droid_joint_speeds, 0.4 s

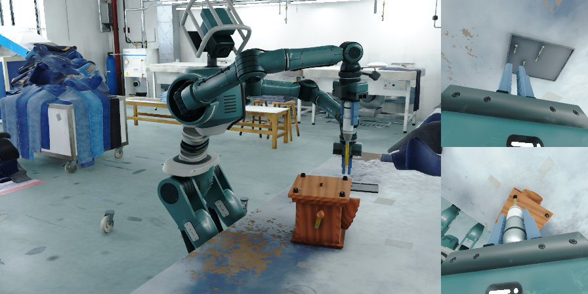R joints 117 22 -111 57 -63 92 -19, 587 -182 356, 3 4 -100, 77 -64 0, 31. L joints 84 40 -103 82 -92 72 138, 519 228 69, 0 -1 -100, 100 8 0, 11. Torso joints 387. Base. Camera 816 -1626 623, -41 88 -24, 91 42 -2

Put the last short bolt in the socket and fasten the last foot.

[0.03, -0.01, -0.08, 0.01, 0.06, -0.04, -0.02, 1.00, -0.01, -0.02, -0.08, -0.03, 0.00, -0.08, 0.02, 0.90, 0.004, 0.000, 0.000, 0.000]
